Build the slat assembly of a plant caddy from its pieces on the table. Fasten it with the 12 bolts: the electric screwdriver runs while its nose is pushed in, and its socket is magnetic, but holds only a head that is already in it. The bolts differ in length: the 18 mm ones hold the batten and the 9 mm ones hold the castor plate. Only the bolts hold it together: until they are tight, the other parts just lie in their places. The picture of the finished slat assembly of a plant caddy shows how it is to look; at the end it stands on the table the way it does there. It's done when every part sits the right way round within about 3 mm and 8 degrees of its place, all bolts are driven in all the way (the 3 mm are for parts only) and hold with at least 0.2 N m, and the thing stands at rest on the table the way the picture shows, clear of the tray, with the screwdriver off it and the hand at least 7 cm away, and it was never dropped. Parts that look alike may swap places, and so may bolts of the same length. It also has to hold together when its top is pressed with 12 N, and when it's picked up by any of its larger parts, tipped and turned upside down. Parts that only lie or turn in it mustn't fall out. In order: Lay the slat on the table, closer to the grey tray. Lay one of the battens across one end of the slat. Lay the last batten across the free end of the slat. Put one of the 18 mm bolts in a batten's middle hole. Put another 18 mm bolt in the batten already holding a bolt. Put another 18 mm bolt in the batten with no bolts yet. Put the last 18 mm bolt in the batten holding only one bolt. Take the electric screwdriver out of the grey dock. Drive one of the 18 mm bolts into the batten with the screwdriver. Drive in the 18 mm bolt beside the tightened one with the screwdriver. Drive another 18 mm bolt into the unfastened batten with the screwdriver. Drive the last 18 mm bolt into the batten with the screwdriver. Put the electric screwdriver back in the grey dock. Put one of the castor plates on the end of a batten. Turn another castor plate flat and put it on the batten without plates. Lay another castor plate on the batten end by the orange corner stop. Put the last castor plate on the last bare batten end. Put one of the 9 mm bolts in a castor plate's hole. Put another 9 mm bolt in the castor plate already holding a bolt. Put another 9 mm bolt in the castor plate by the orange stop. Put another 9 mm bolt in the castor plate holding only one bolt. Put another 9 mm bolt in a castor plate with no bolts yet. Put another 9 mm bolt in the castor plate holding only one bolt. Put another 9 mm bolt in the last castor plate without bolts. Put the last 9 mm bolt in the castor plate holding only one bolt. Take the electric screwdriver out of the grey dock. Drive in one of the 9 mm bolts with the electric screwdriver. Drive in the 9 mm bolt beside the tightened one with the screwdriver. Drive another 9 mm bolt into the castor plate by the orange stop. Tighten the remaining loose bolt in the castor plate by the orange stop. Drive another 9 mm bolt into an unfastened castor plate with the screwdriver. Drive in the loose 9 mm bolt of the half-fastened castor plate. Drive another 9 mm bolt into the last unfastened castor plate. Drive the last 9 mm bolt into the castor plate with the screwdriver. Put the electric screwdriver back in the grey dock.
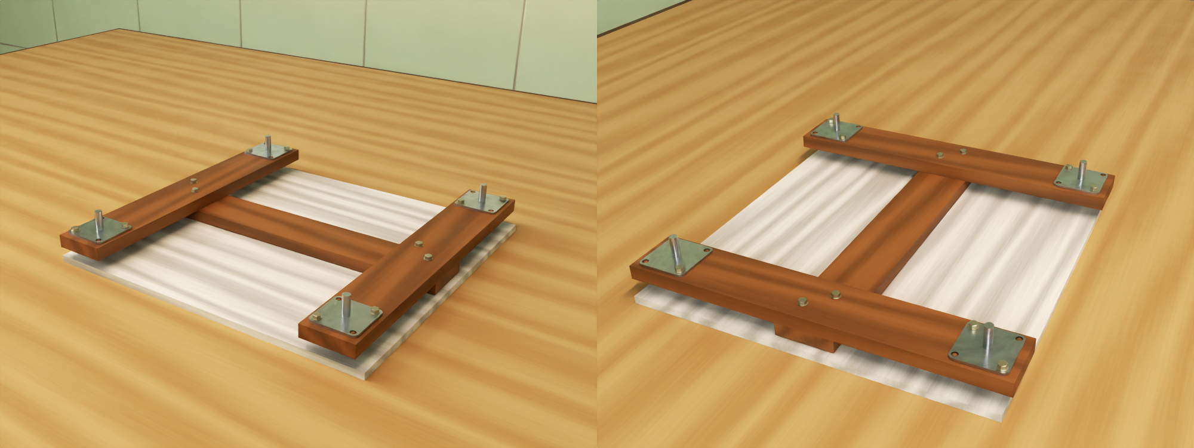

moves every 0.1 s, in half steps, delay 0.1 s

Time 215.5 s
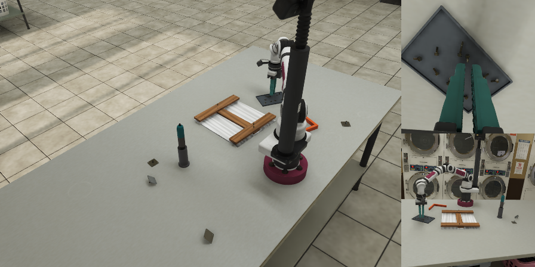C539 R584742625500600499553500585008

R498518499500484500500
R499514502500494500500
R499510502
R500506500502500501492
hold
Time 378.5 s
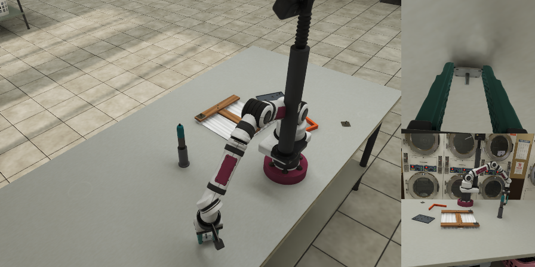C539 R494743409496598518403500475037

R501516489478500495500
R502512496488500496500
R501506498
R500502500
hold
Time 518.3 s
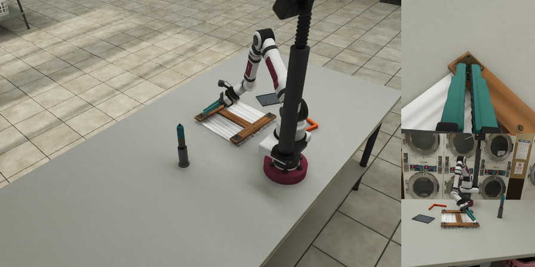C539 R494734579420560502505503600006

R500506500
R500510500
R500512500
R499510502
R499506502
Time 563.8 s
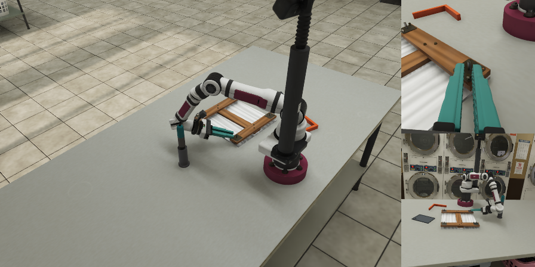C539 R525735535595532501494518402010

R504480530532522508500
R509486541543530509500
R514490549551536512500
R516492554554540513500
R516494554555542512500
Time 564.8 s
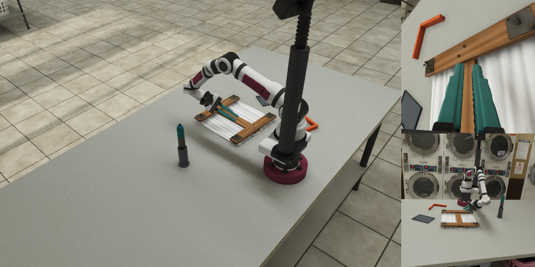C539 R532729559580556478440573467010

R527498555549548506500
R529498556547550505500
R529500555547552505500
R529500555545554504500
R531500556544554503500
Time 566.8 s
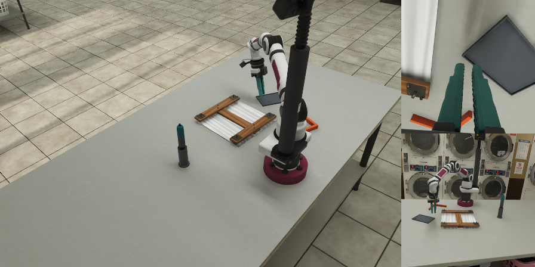C539 R569732611516597481565504575010

R550508543521566503500
R551508541519568503500
R553508540519568503500
R554510539517568502500
R555510537516568504500
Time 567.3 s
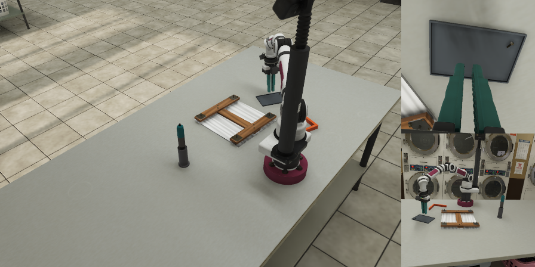C539 R582734621505599491597497524010

R553508533514564503500
R549506531512556502500
R537506525508542502500
R521504516505524503500
R508502507504510500500
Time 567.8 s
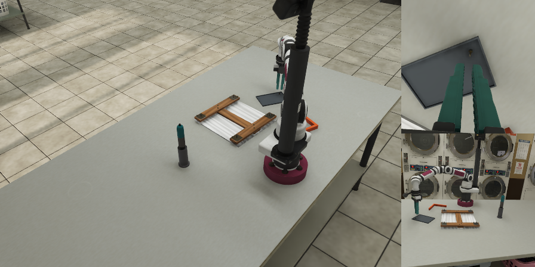C539 R594736628499600499597500476010

R503500504503504499500
R500500500
hold
hold
hold
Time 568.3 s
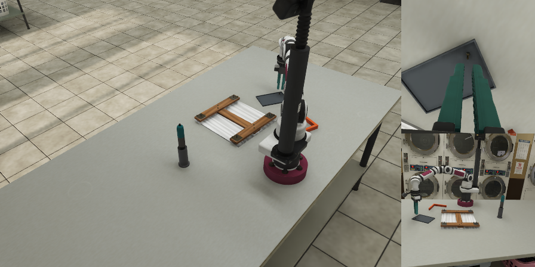C539 R595736629499600500596501473010

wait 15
R500504500
R500512500
R498524499500498500500
R499532497
R499534497498498499500
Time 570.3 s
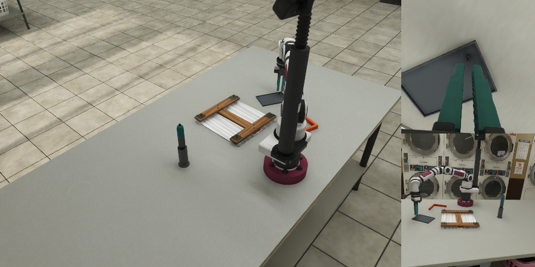C539 R594739629499600500597501474010

R500530500
R499522502
R500518500
R500510500
R500506500
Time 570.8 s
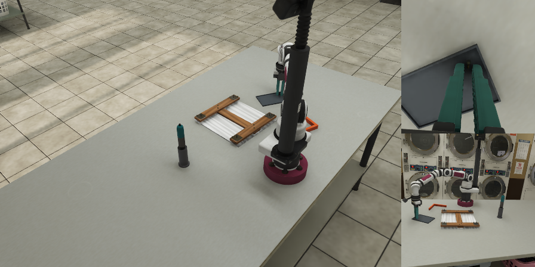C539 R594745628500600499597500475010

hold
hold
R500504500500500500490
hold
hold
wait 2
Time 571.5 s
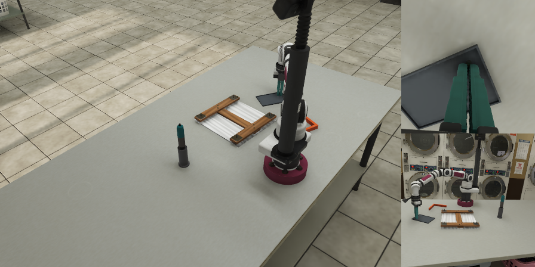C539 R594745628500600499597500475002

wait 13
R500502500
R500500500
R501494498500498500500
R501486498500490500500
R501482498500478500500
R502488496500462500500
R501496494500448500500
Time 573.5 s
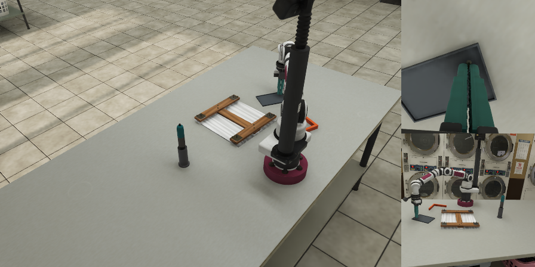C539 R595743628500600500599500485002

R501500494500438500500
R500500496500436500500
R500500496500436500500
R500500496500440500500
R498502495499452502500
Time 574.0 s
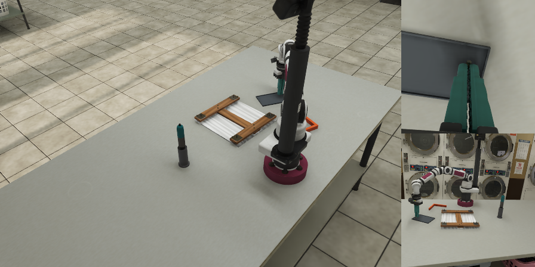C539 R595743627500600500592500539002

R500506496499466502500
R499510497500482500500
R498514499500492500500
R498512499
R500508500500500500500
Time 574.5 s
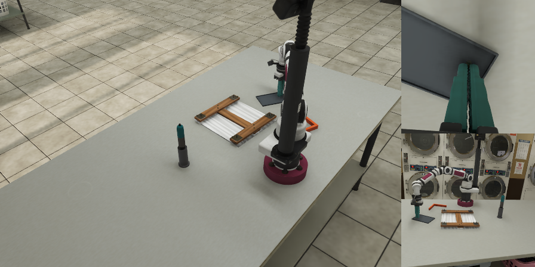C539 R595745626500600500581500558002

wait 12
R500502500500500500515
R500502500500500500509
hold
hold
hold
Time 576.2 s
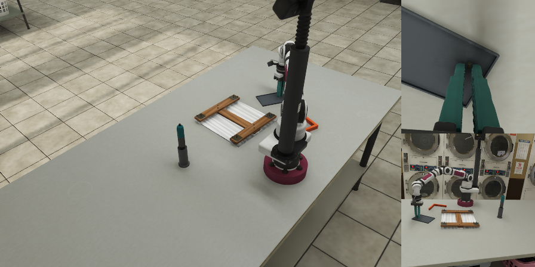C539 R594745626500600500581500558010

R502500501
R502496501
R498484504498500499500
R497468505496500498505
R493460508496500495500
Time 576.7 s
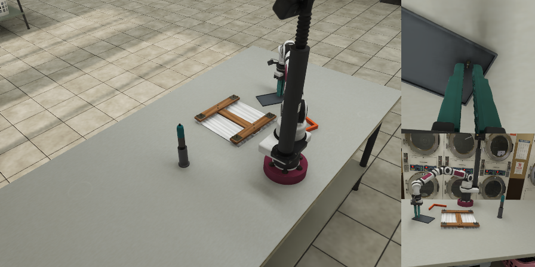C539 R594743627500600499581500558011

R491460513494500494500
R491470513493500496497
R493482510495500497500
hold
R497498501498500499500
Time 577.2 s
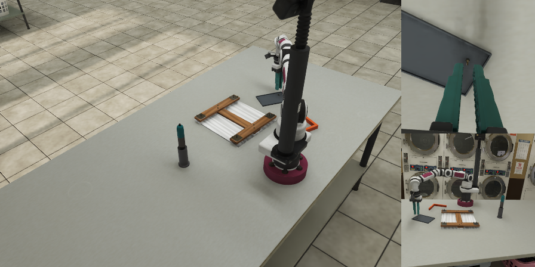C539 R593736629504600494581500558013

R500500500
hold
hold
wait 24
R500502500
R500504500
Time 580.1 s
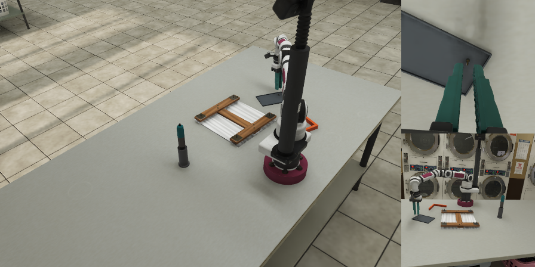C539 R593736629504600494581500558013

R500514500
R500526500
R500534500
R500534500500498500500
R500530500
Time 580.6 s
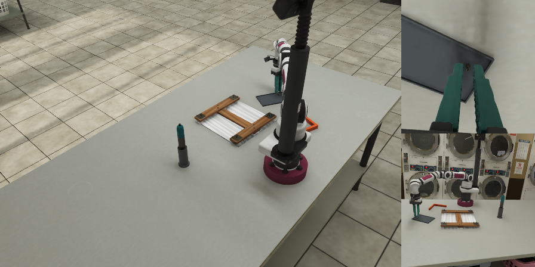C539 R592741629504600494581501558013

R500522500
R500514500
R500508500
R501504498
hold
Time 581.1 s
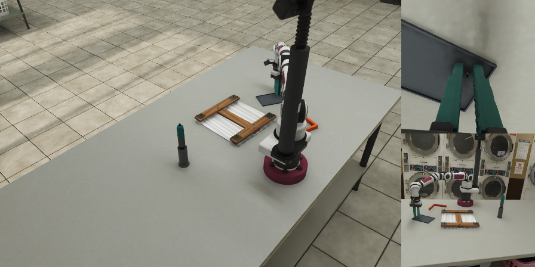C539 R593745629504600494581500559013

hold
R500504500
R500504500500500500487
hold
hold
hold
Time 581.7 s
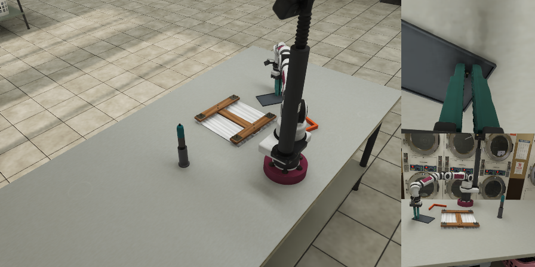C539 R593745629504600494581500559006

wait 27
R498502499
R499496497
R497490496500496500500
R491480491501486503500
R478476481502472505500
R462478466505456512500
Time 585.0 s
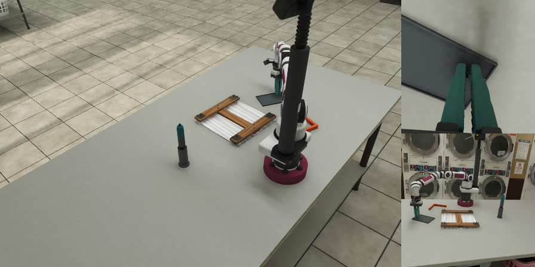C539 R592744628504600495578500562006

R449480452508444515500
R437480436510438519500
R431478426511440522500
R428480420512448525500
R428482418511458526500
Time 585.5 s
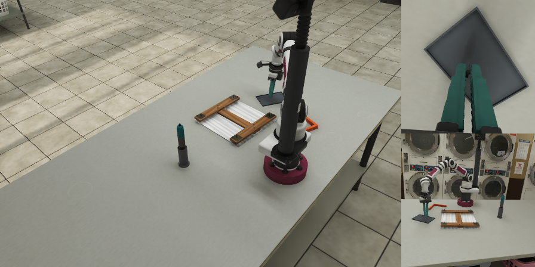C539 R578738616491600503541501591006

R426482414507468529500
R426482410506476531500
R427482408502484533500
R432482406499490536500
R437484407496494537500
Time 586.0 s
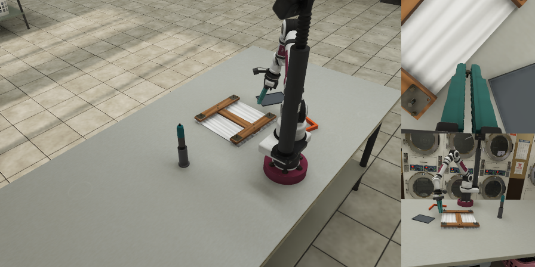C539 R560734593467594507516498599006

R441488404496494537500
R443492399496490537500
R445494395495486538500
R450498395496480537500
R453504397497476535500
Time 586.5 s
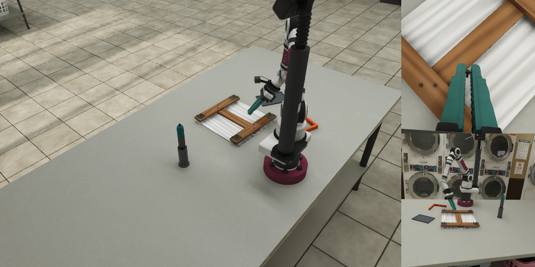C539 R545731568440580502509504600006

R459506396500472534500
R462506398502470533500
R468506408506470531500
R478506424507474524500
R486504449505482516500
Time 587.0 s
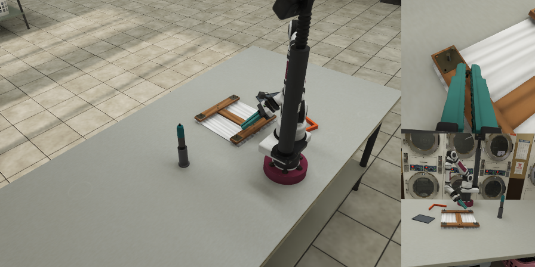C539 R535732542421561487484501599006

R494502474502490508500
R498500492
R498500499499498502500
hold
hold
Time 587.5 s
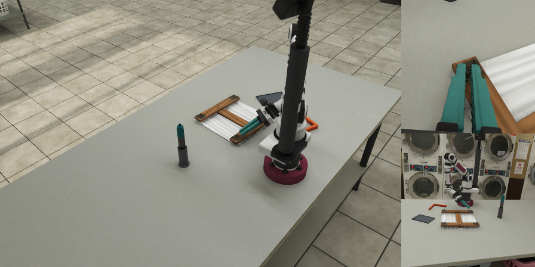C539 R533733535418555481476497597006

R502500501
hold
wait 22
R499502497
R499508497
R501512498
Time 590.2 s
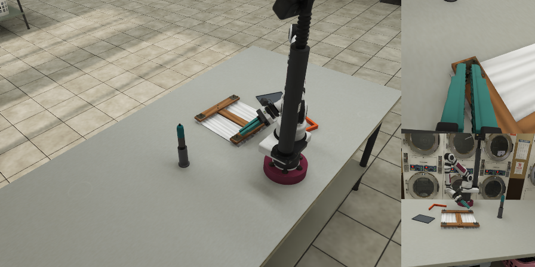C539 R533733535418554481476497597006

R500512500
R500512500
R500510500
R502506501
R501504503
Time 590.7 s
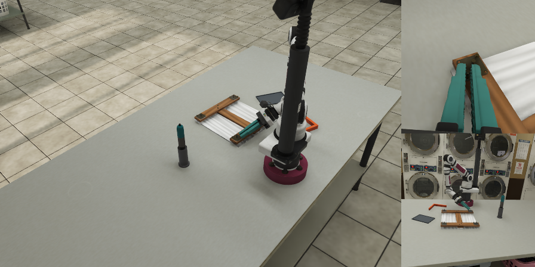C539 R533736535418554481476497597006

R499502502
R497502501501500503500
R497502501499500506500
R500502500497500514500
R503502499495500522500
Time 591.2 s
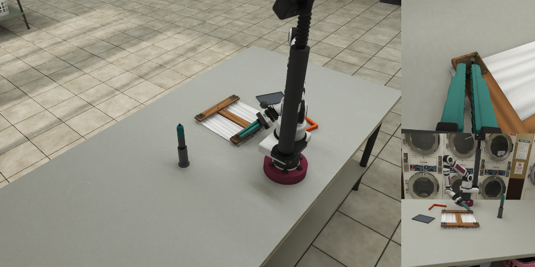C539 R533737535417553481476497597006

R503500499494500524500
R502500501493500521500
R502502501496500516500
R503502499498500512500
hold
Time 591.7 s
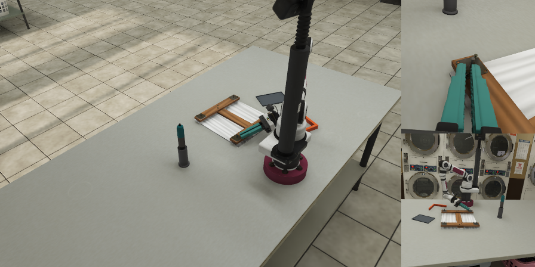C539 R533737535409535479476497597006

hold
hold
hold
hold
hold
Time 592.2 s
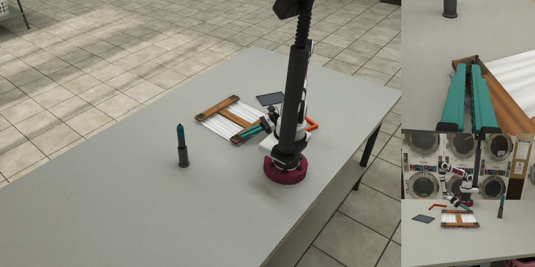C539 R533737535408533479476497597006

hold
hold
hold
hold
hold
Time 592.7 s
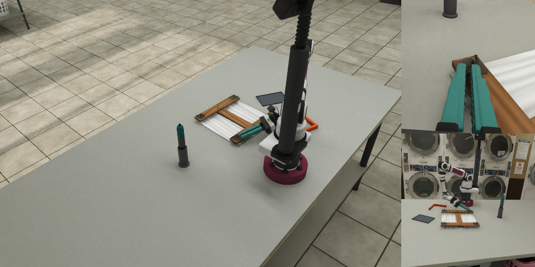C539 R533737535408533479476497597006

hold
hold
hold
hold
hold
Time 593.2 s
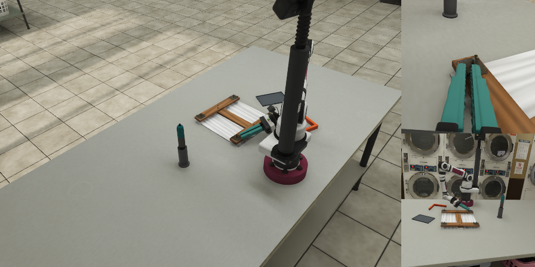C539 R533737535408533479476497597006

hold
hold
hold
hold
hold
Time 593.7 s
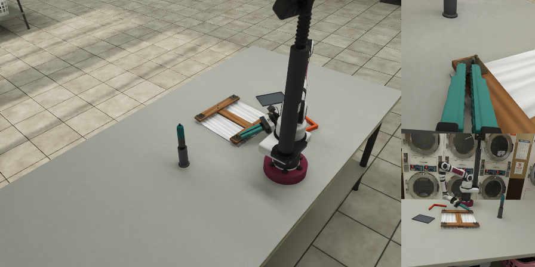C539 R533737535408533479476497597006

hold
hold
hold
hold
hold
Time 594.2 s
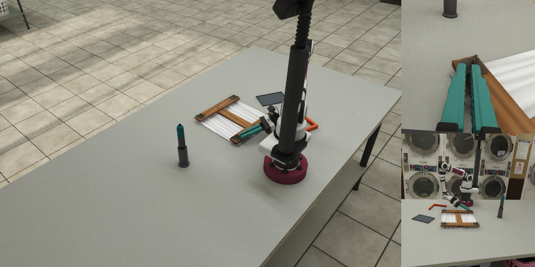C539 R533737535408533479476497597006

hold
hold
hold
hold
hold
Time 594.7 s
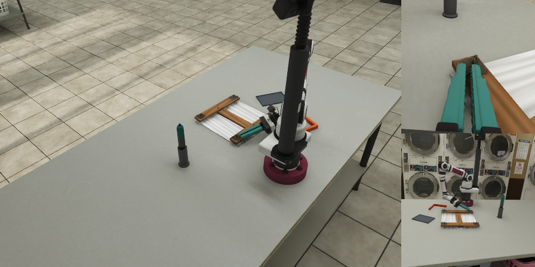C539 R533737535408533479476497597006

hold
hold
hold
hold
hold
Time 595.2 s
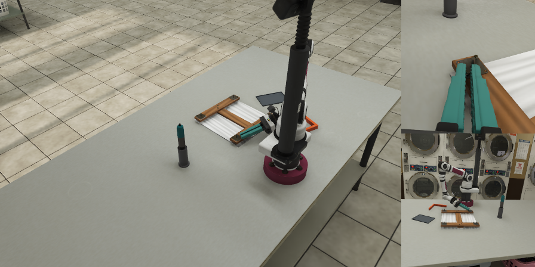C539 R533737535408533479476497597006

hold
hold
hold
hold
hold
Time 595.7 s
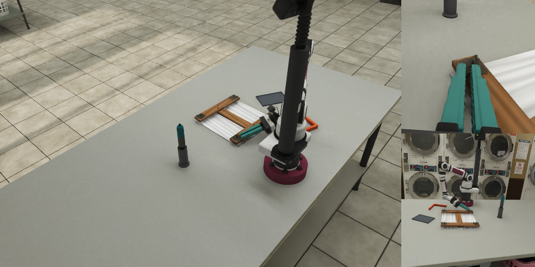C539 R533737535408533479476497597006

R500500500500500500514
R500500500500500500504
hold
R500498500
R502490501
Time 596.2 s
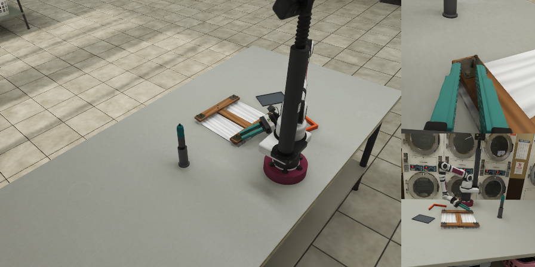C539 R533737535408533479476497597018

R498476499503496499500
R493464496507492495500
R475452491517482489500
R457444488526472485500
R443442483537464486500
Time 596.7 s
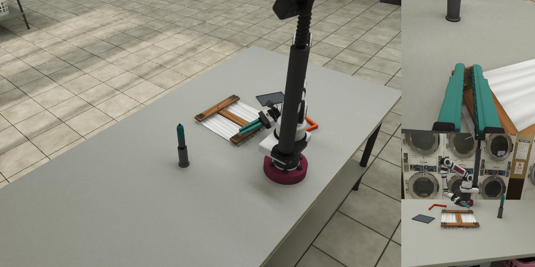C539 R532730534411538475470492595010

R438442480547458489500
R441446479552452492500
R444452481550450495500
R450458482549448497500
R456462485548448499536
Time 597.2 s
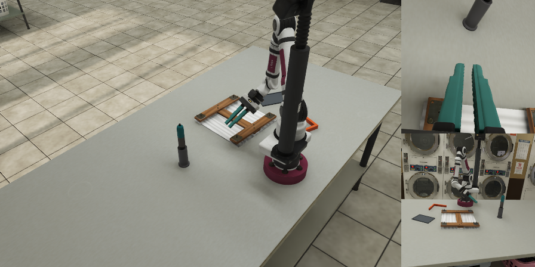C539 R517716530429561465436464568010

R460464485548446503500
R460466485545444504500
R460468485544444503500
R458470484542442502500
R460470485542440502500
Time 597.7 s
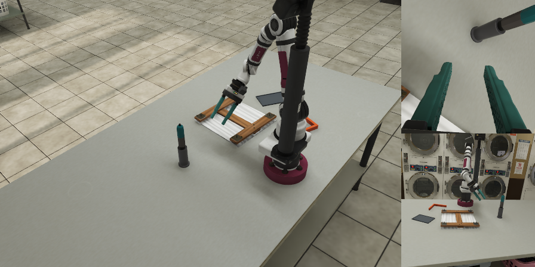C539 R506707526447577464416447511046

R461470483540440501500
R462472482536440501500
R460472481534438500500
R459472480535436498500
R455470478534438496500
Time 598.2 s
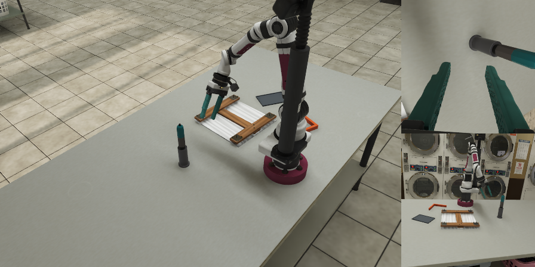C539 R496700521466589469427454449046

R449468472532438492500
R445466468531438489500
R438464459532442488500
R434464455531448485500
R438478455526460485500
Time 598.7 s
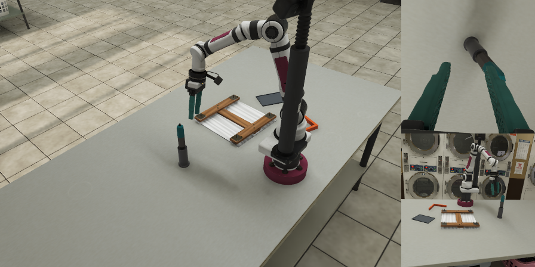C539 R483691513488598485465481408046

R449496459520472488500
R466508470513484493500
R482510483506492497500
R492506493
hold
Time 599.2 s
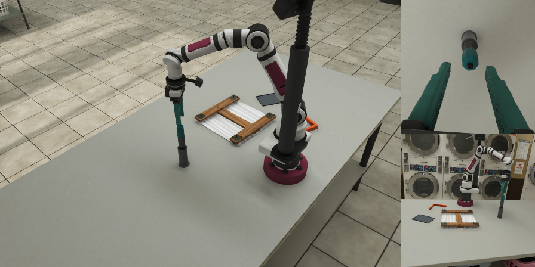C539 R471690504500600500487500401046

hold
hold
hold
hold
hold
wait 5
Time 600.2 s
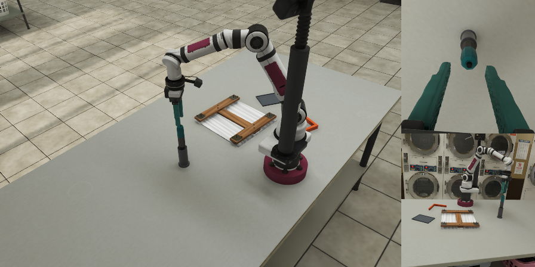C539 R471690504500600500487500401046

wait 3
R500502500500498500500
R500506500500494500500
R498514499500488500500
R496532498500478500500
R496550498500474500500
R500568500500480500500
